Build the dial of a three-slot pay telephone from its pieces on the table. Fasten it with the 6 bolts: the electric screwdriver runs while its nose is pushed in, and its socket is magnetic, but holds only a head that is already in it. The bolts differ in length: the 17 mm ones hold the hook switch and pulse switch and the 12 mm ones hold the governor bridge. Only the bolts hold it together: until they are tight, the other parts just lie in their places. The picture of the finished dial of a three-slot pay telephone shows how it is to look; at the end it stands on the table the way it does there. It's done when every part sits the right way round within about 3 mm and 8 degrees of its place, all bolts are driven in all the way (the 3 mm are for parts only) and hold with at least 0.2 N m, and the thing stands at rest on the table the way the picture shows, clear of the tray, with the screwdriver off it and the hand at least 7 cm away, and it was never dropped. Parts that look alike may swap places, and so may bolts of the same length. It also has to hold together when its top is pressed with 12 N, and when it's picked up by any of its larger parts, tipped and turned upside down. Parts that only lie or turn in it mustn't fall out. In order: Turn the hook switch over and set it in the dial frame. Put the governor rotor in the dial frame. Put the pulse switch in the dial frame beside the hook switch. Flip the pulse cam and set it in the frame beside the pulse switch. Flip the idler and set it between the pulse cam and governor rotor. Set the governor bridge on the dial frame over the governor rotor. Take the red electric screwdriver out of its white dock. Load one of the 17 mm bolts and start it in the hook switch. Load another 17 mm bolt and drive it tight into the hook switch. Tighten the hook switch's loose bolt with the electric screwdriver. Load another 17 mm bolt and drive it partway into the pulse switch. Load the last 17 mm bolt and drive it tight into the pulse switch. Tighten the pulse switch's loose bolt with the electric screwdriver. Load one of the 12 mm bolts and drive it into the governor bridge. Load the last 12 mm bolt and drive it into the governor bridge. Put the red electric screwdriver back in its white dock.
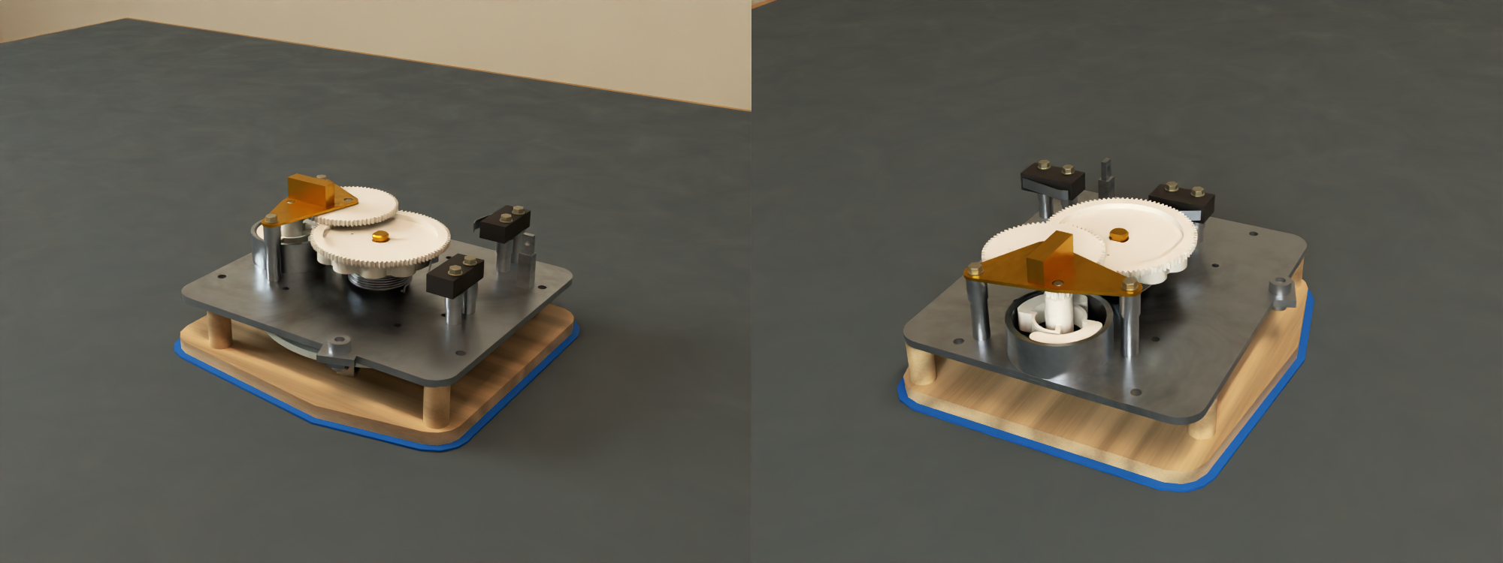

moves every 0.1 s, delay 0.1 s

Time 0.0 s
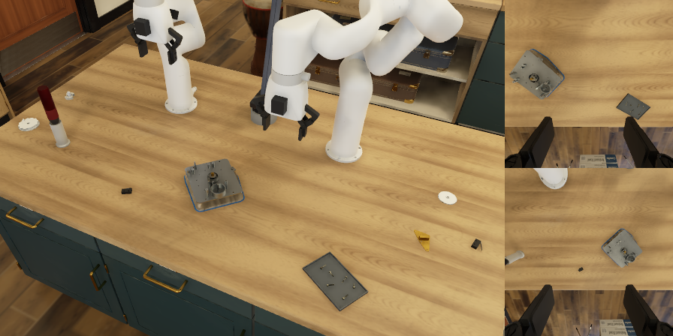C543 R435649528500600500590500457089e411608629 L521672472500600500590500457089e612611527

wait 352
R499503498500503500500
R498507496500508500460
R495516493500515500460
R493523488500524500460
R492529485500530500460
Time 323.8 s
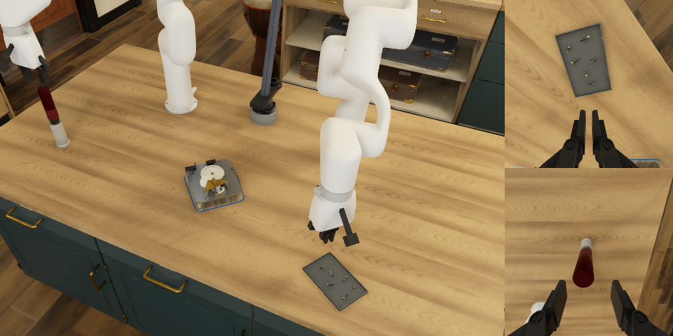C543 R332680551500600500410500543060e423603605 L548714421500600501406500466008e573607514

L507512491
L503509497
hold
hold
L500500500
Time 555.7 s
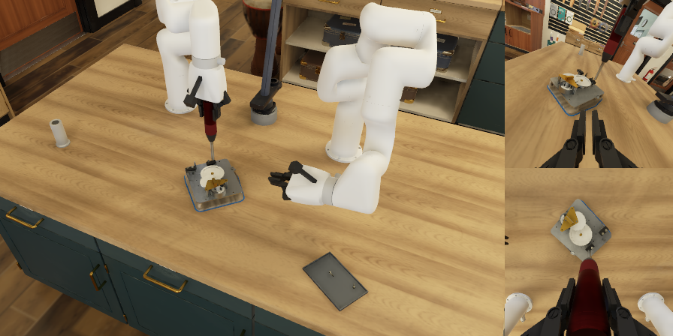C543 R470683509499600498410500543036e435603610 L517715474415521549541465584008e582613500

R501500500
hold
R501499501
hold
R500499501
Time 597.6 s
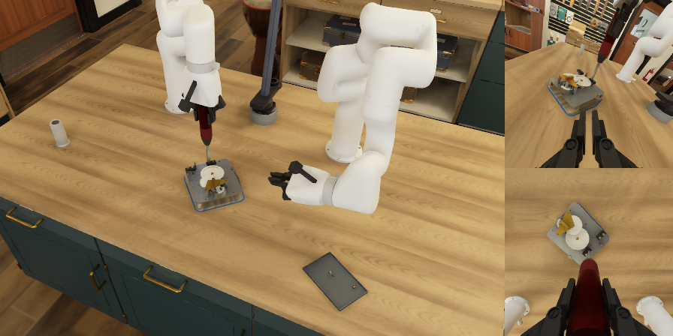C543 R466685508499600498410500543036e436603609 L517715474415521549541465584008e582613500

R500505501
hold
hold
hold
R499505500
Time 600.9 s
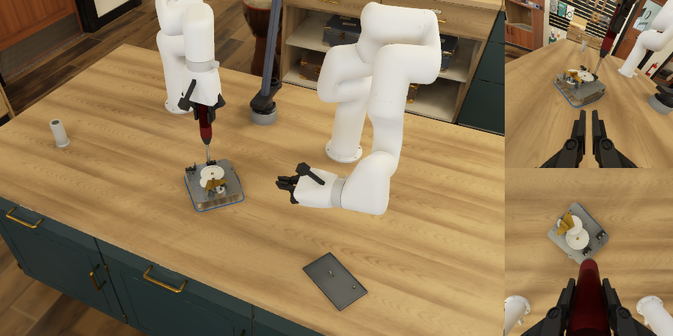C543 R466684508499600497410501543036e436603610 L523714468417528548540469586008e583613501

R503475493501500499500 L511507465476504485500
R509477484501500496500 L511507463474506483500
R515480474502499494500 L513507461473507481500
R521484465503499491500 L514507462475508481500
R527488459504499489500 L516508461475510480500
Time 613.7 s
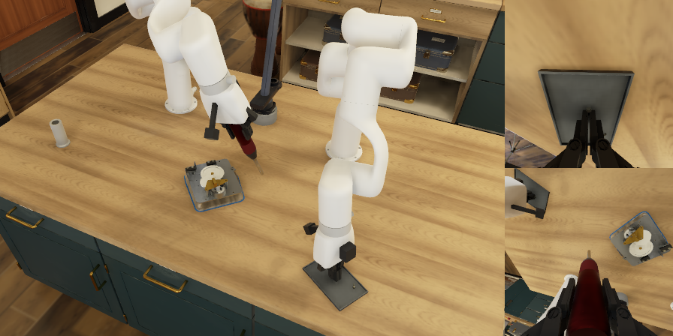C543 R493670470532594510413526542036e437618564 L553739411510598484583501556002e571615498

L500491500
L500485500
L499479501
L495474506502498503500
L491469512504496506500
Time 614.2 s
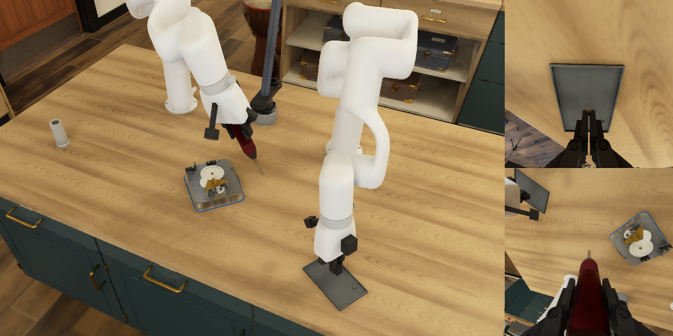C543 R493670470532594510413526542036e437618564 L553731411510598484583501556002e572613502

L486467518506493509500
L481468523509492512500
L478468528511491514500
L477470530512489515500
L476480535514488516500
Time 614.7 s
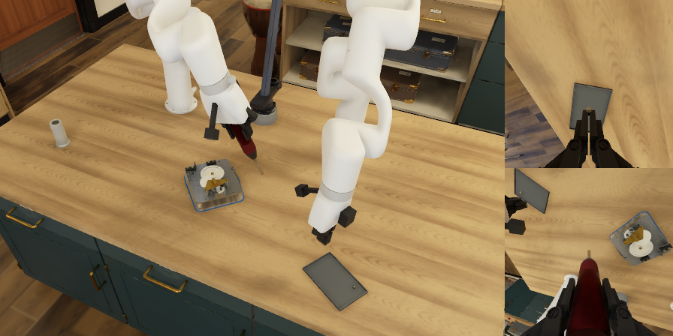C543 R493670470532594510413526542036e437618564 L544713423491600498572508569002e575607515

L476488539516488517500
L475495543518487518500
L477498544520487517500
L479500546522487517500
L481500547523487517500
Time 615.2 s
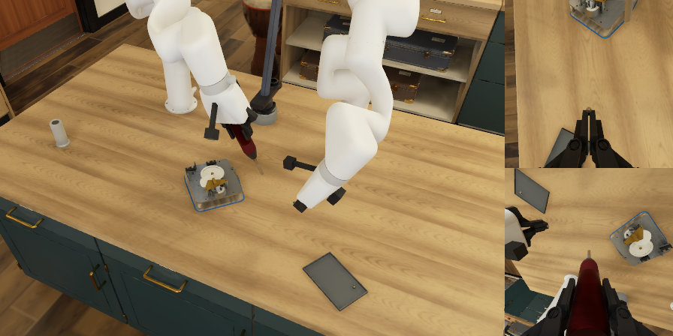C543 R493670470532594510413526542036e437618564 L531709446459588522551502586002e577604523

L485503545524488516500
L487505543523489515500
L487508537519492512500
L487510529514495508500
L487512520508497504500
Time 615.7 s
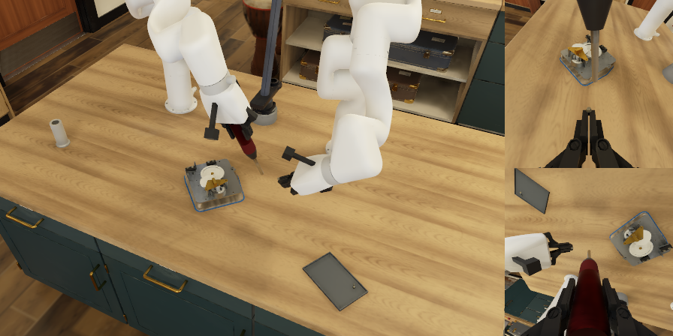C543 R493670470532594510413526542036e437618565 L522711468434562541537479591002e577604523

L486513513503499502500
L486513510
L488511509
L492507506
L494505504
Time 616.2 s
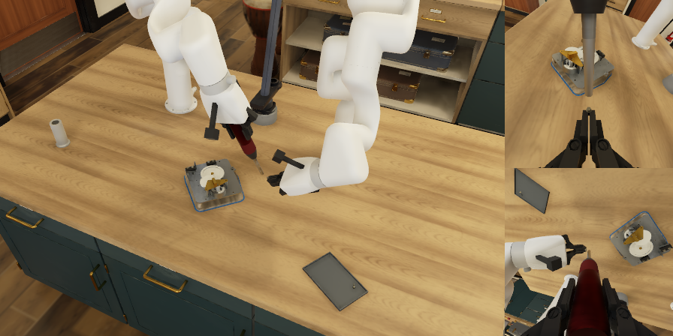C543 R493670470532594510413526542036e437618564 L516717475431558544536475590002e576605520

hold
hold
hold
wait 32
R500499500
R501501500
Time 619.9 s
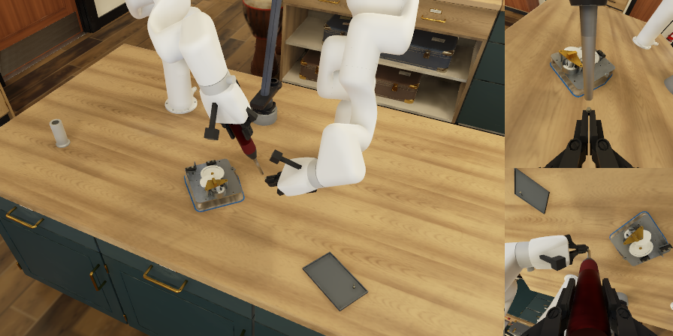C543 R493670470532594510413526542036e437618565 L514718475431558543536475590002e576605519

R502503500
R503503500
R503502500
R503502500
R502503500
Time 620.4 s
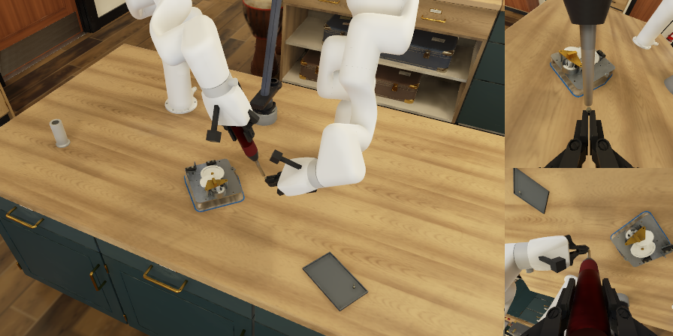C543 R494672470532594510413526542036e437618564 L514718475431558543536475590002e576605519

R501503500 L500499500
R500502500
R500501500
R501500500
R501501500
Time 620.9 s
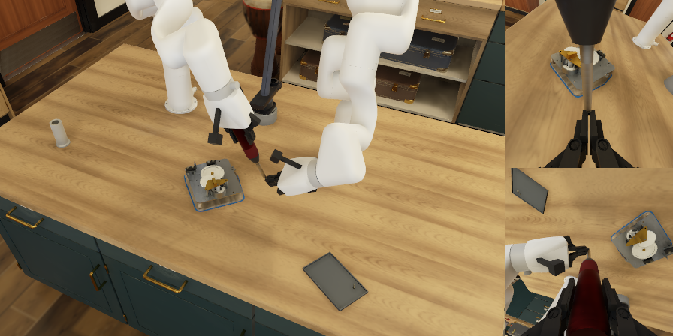C543 R495674470532594510413526542036e437618564 L514718475431558543536475590002e576605520

R501502501
R501502501
R501502501
R500499500 L500499500
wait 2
R500499500
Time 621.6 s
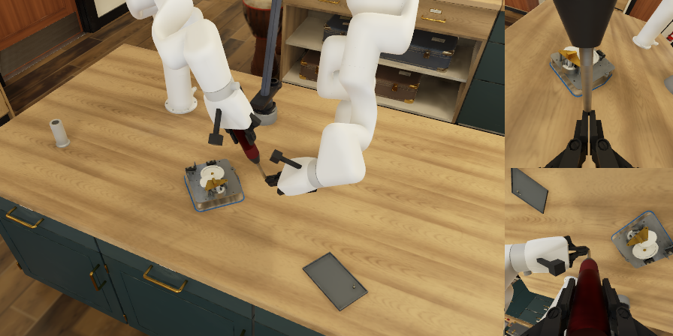C543 R495674471533594510413526542036e437618564 L515718475431558543536475590002e576605520

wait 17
R500500501
hold
R501500501
hold
R501500501
hold
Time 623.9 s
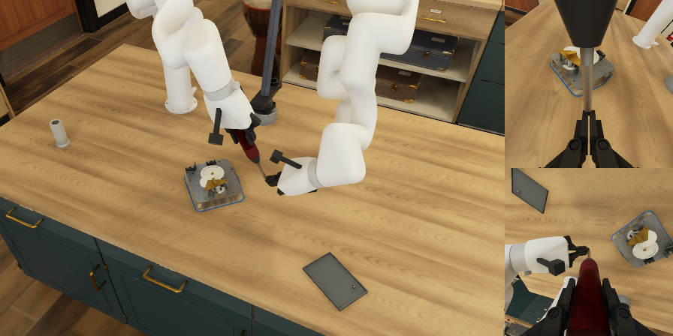C543 R495674471532594510413526542036e437618565 L515718475431558543536475590002e576605520

R500501501
R500501501502504500500
R501500501505511501500
R501500500506515502500
R501500500506516502500
R500500500506517502500
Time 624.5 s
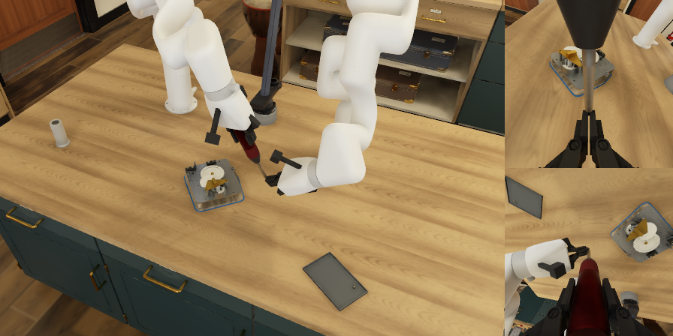C543 R495675471532594510419522555036e438618565 L515718476432559543536475590002e576605520

R500500500506516502500
R501499500506516502500
R500499500506516502500
R500500500506516502500
R500500500506516502500
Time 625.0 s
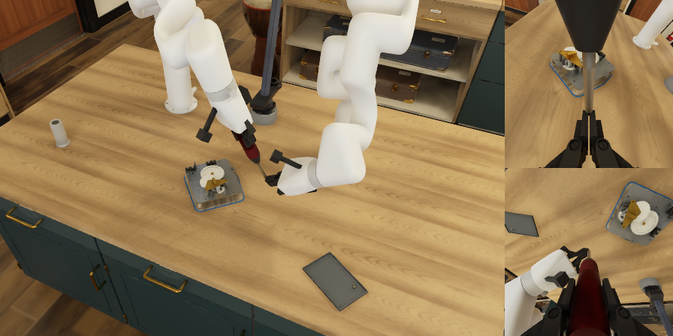C543 R495675471532594511440511579036e439618565 L515718475431558543536475590002e576605520

R500500500506516502500
R500500500506516502500
R501500501506516502500
R501500501506516502500
R500500500506516502500
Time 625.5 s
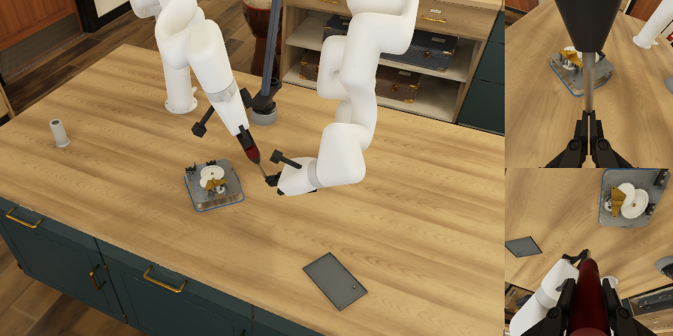C543 R495675471531594511468499595036e440619564 L515718475431559543536475590002e576605520

R501500500507516502500
R500500500505512501500
R501500501502505500500
R501500501
hold
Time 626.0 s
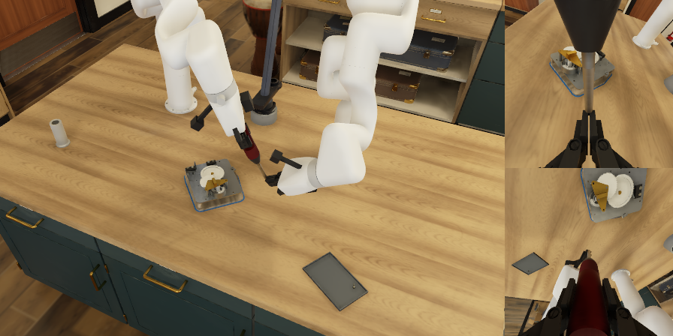C543 R495675471531594512491490599036e441619564 L515718476431559543536475590002e576605520

hold
hold
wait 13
L500500500500500500514
L500500500500500500503
R500499500
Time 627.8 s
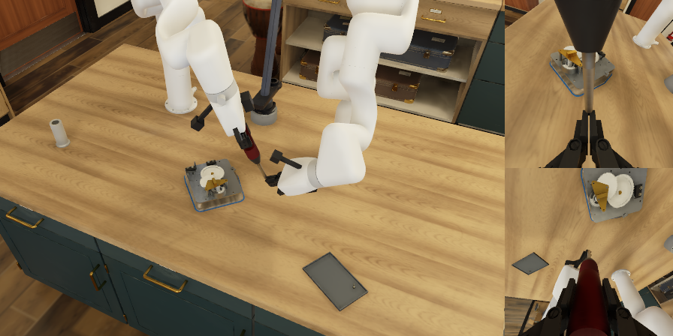C543 R495675471531594512491490599036e441619564 L515718475432559543536475590006e576605520

R499496498
R497492498
R495486499499499500500
R491485500499497500500 L500500500500499501500
R486489500496491502500 L500500500500499503500
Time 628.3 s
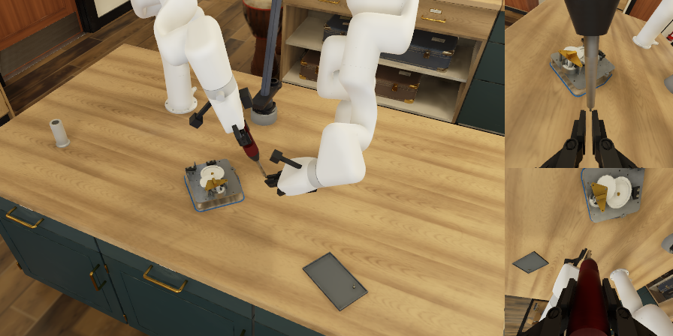C543 R494672471530594512489491599036e441619564 L515718475431558543536476590008e576605520

R482492502493485503500 L501499499500498505500
R479495504491479504500 L502498498500496509500
R475498504490474506500 L503497498499495513500
R474500505491472507500 L503497498500494515500
R476500506492472507500 L503496497500494515500
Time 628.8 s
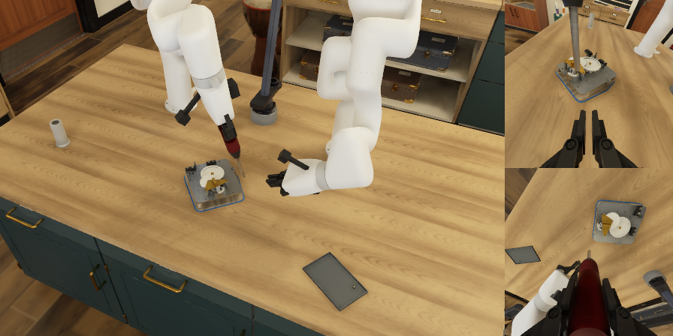C543 R483670473519598507454502589036e439615569 L515717475420547538534482592008e577605518

R475499505492472507500 L503495497499494514500
R475500505493472508500 L502496497499494513500
R478501505494474508500 L501498499499496510500
R482502505496478507500 L501499499499497506500
R486505503498484505500 L500499499
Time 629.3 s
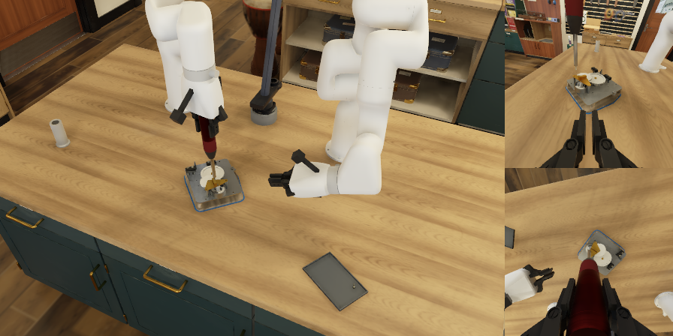C543 R470671476502600499416502554036e437610577 L516715473409528530528490596008e579608511

R493509502499491503500
R497512501
R499509500
R499506499
R500504500
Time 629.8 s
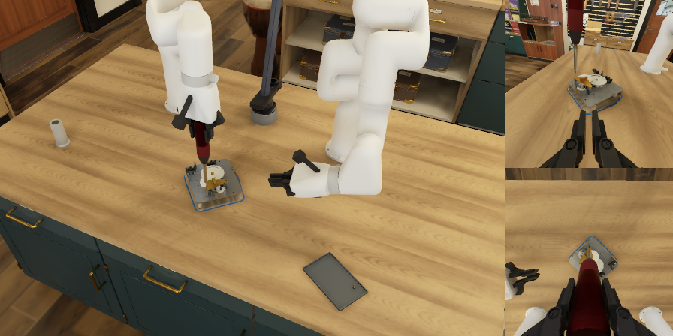C543 R467676476498600498410500543036e436609579 L516715473408527529527491596008e579608511

hold
hold
hold
hold
hold
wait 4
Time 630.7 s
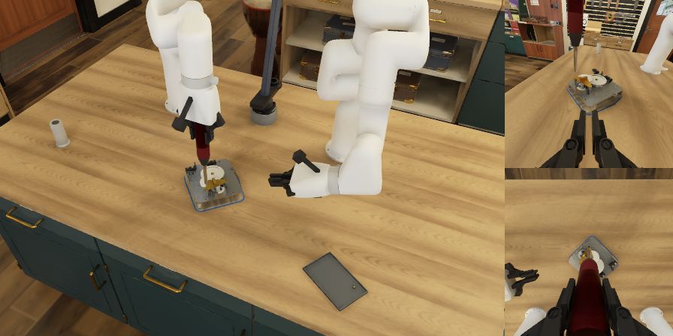C543 R467677476499600498410500544036e436609579 L516715473408527529527491596008e579608511

hold
hold
hold
hold
hold
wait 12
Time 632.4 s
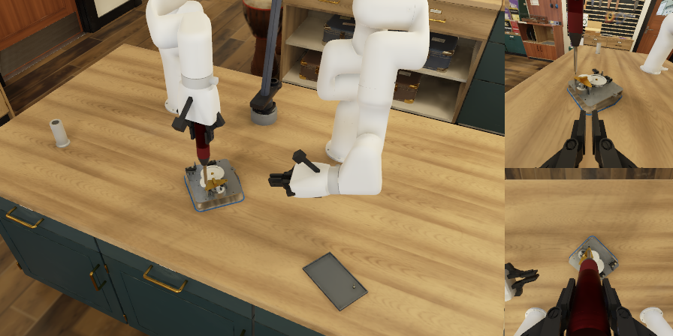C543 R467677476499600498410500544036e436609579 L516715473408527529527491596008e579608511

hold
hold
hold
hold
hold
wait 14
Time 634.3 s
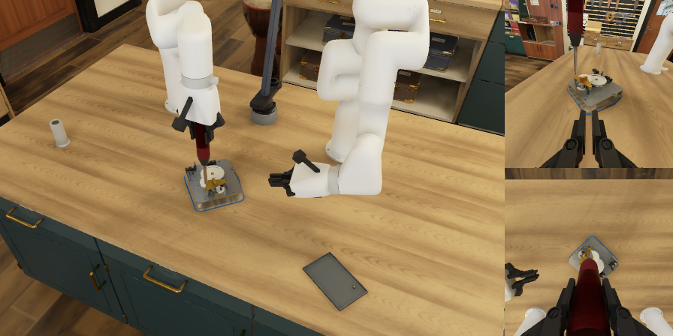C543 R467677476499600498410500544036e436609579 L516715473408527529527491596008e579608511

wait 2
R500499500
R500500500
R500502500
R500503500
R500503500
R499502501
R499502501
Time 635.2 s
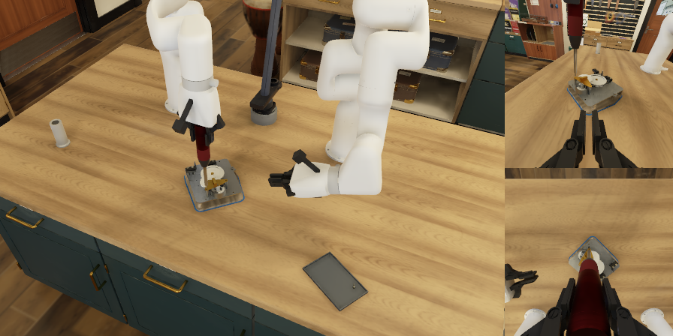C543 R467679476499600498410500543036e436609579 L516715473408527529527491596008e579608511

R500501500
R500501500
R500502500
R500502500
R500499500
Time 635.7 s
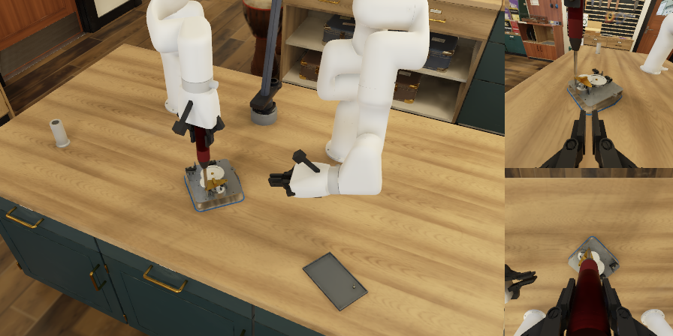C543 R467680476499600498410500543036e436609579 L516715473408527529527491596008e579608511

hold
hold
hold
hold
hold
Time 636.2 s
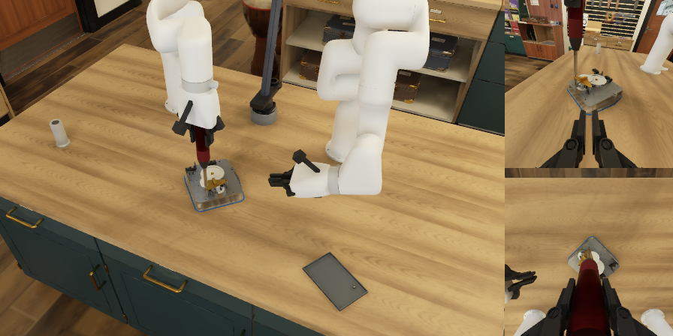C543 R467680476499600498410500544036e436609579 L516715473408527529527491596008e579608511

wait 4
R500500500
R500501500
R501503500
R500499500
hold
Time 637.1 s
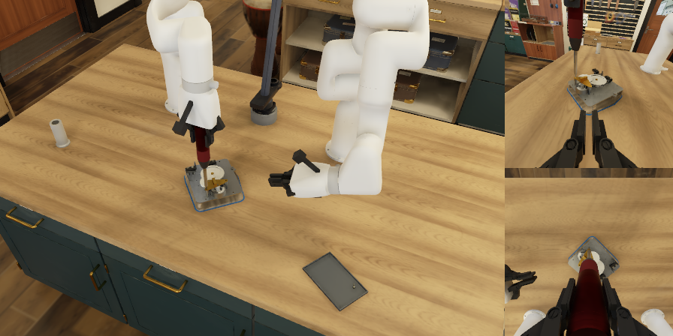C543 R467680476498600498410499544036e436609579 L516715473408527529527491596008e579608511

hold
hold
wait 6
R501499499
hold
R501499499
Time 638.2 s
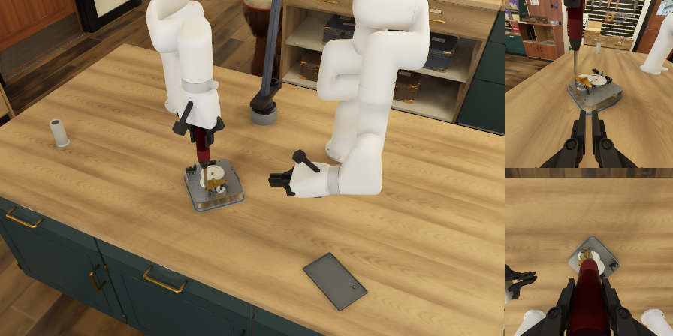C543 R467680476499600498410500544036e436609579 L516715473408527529527491596008e579608511

R501499499
hold
R501500500
R501500501
hold
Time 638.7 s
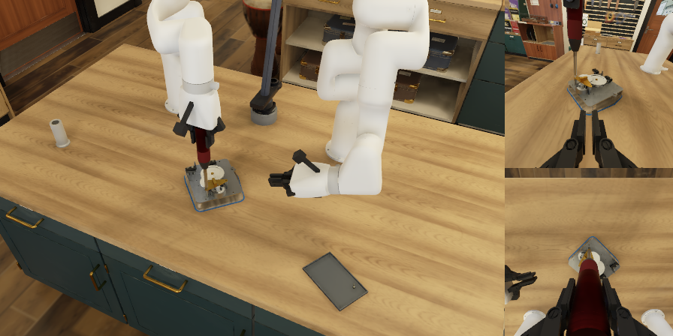C543 R467680476498600498410499544036e436610579 L516715473408527529527491596008e579608511

R500499501
R500500501
R499500501
R499500500
R499500499
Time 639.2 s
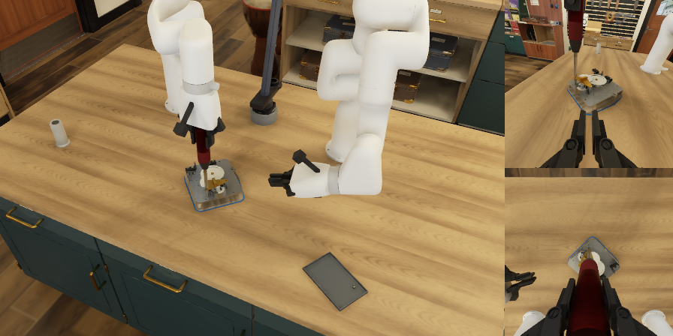C543 R467681476498600498410500543036e436609579 L516715473408527529527491596008e579608511

hold
R499500499
R500500499
hold
R501500499
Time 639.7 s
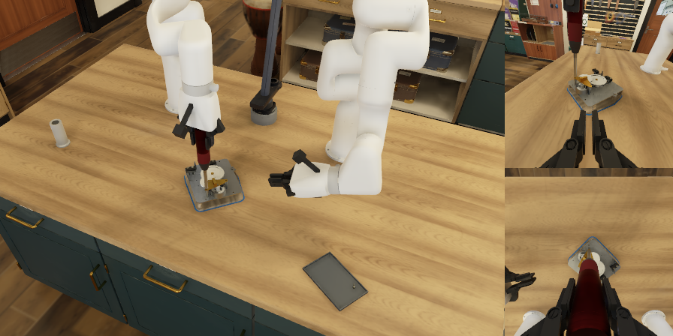C543 R467682476499600498410500544036e436609579 L516715473408527529527491596008e579608511

R502500500
hold
R501500501
R501500501
R500500502
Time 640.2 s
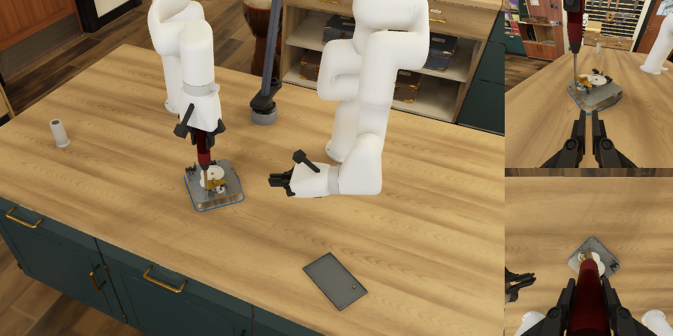C543 R467682476498600498410499544036e436610578 L516715473408527529527491596008e579608511

hold
R499500500
hold
R500500499
hold
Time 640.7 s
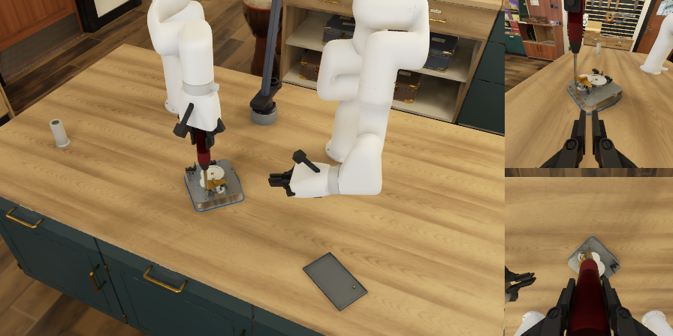C543 R467682476498600498410500543036e436609579 L516715473408527529527491596008e579608511

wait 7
R500501500
R500503500
R500504500
R500505500
hold
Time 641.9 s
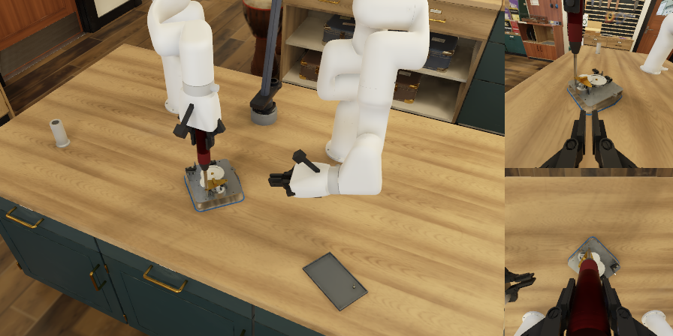C543 R467682476498600498410499544036e436609579 L516715473408527529527491596008e579608511

R500505500
R500505500
R500506500
hold
hold
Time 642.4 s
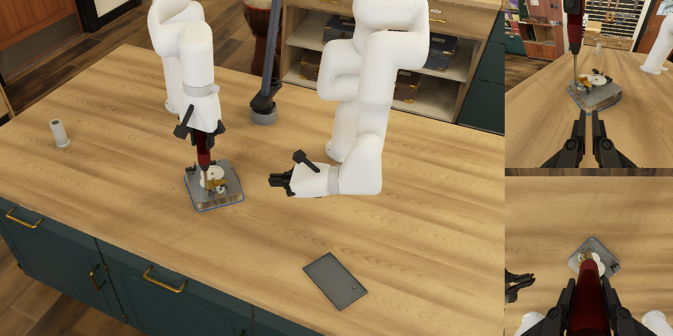C543 R467682476498600498410499544036e436610578 L516715473408527529527491596008e579608511

R500505501
R500506501
hold
R500506500
hold
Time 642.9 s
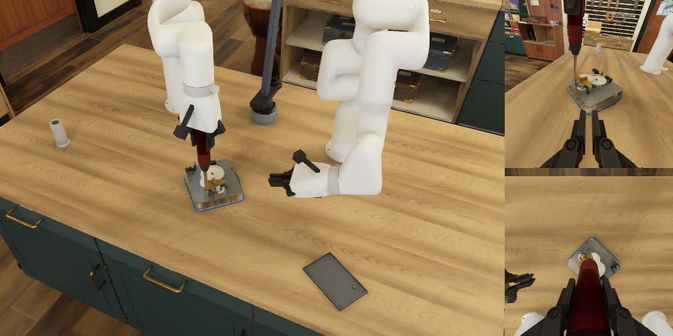C543 R467683476498600498410499543036e436609579 L516715473408527529527491596008e579608511

hold
R500506500
hold
hold
R500506501
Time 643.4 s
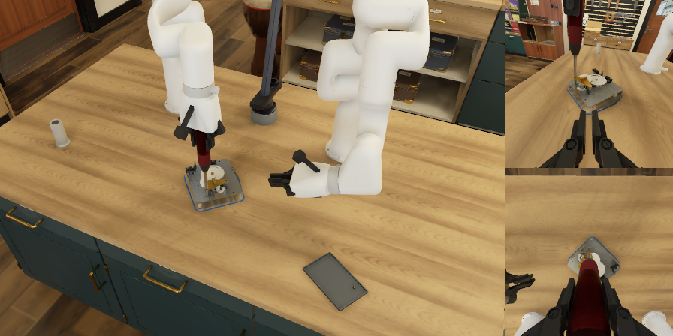C543 R467683476498600498410499543036e436610578 L516715473408527529527491596008e579608511

hold
R500506500
R500506500
hold
hold
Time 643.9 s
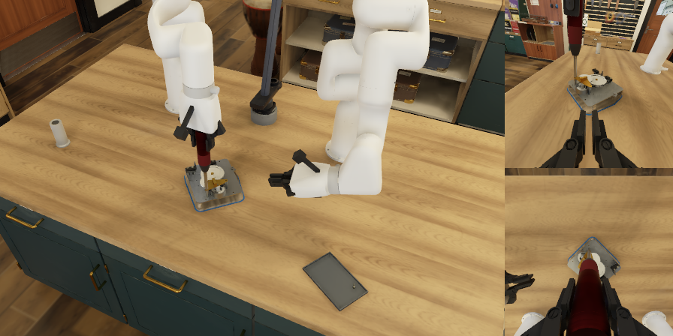C543 R467683476498600498410499544036e436610578 L516715473408527529527491596008e579608511

R500506500
hold
hold
R500506501
hold
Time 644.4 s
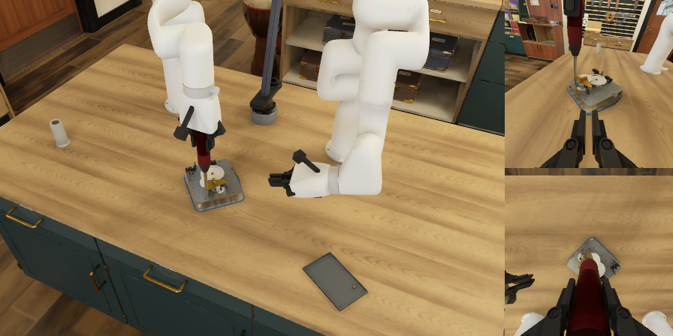C543 R467683476498600498410499543036e436610578 L516715473408527529527491596008e579608511

hold
R500506500
hold
hold
hold
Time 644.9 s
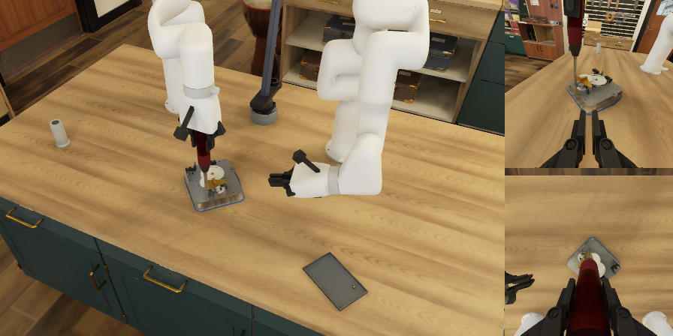C543 R467684476498600498410499544036e436610578 L516715473408527529527491596008e579608511

R500506500
hold
R500506501
R500506501
hold
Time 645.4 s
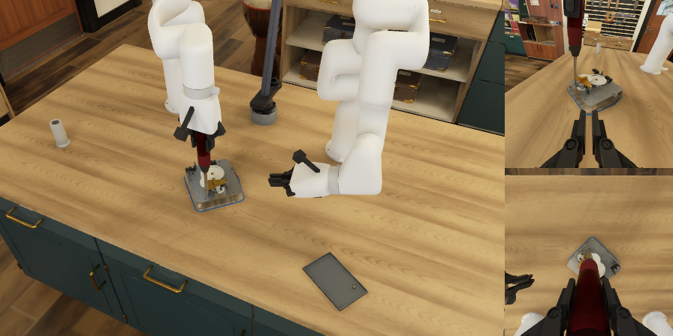C543 R467684476498600498410499543036e436610578 L516715473408527529527491596008e579608511

R500506500
hold
hold
hold
hold
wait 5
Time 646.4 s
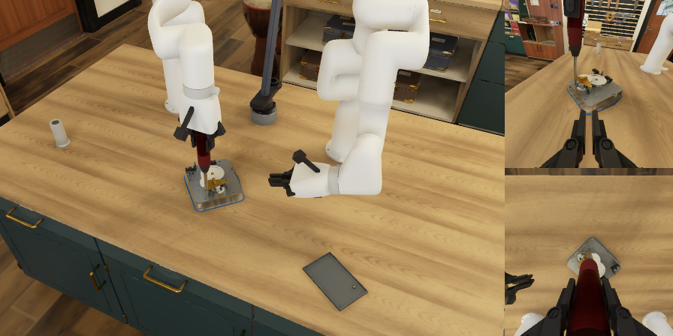C543 R467684476498600498410499543036e436610578 L516715473408527529527491596008e579608511

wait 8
L502499499
R500504500 L508498498
R500501500 L515497493501499498500
R500497500 L520497487505499494500
R500493500 L521498479509498489500
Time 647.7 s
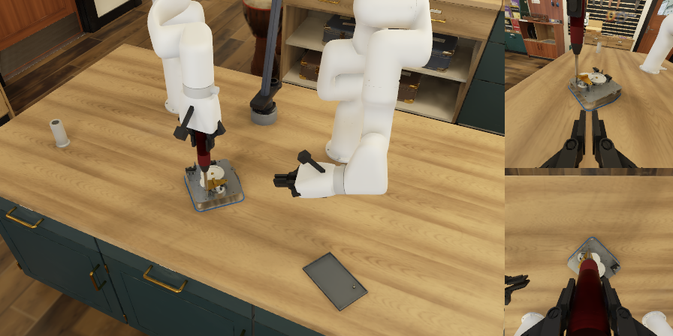C543 R467683476498600498410499543036e436610578 L521714471409529528526488596008e580607512

R501488500 L517502473514496483500
R503480499500500499500 L511504470517495478500
R509475498501499497500 L510505468518493476500
R517479497502499494500 L511505468517491475500
R528484495504499489500 L513506468516490475500
